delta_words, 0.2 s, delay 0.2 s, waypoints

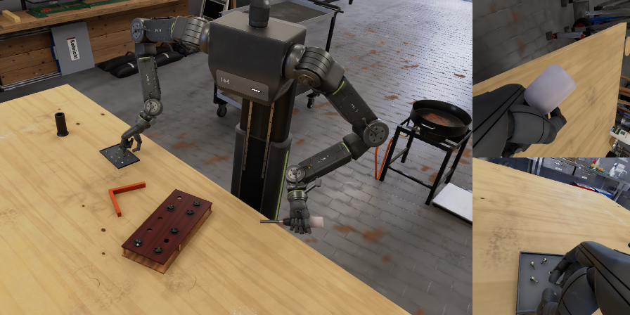R -339 1001 1426, 8 93 -37, -97 -1 -22, 2, tips 15 29 90, 15 50 92, 6 37 62, -8 34 55, -18 33 50. L 277 931 965, -21 -12 -97, -37 -91 19, 0, tips 30 -53 87, 17 -30 59, 5 -29 59, -7 -25 56, -18 -24 54. Base. Camera 1787, 4 57 82, 100 -8 0

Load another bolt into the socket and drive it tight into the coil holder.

R left 4 down 5 near 8t500500500i500500500m500500500r500500500l500500499 L up 1 tipright 1t499497498i502491487m500491490r498490488l499491485 B500500501
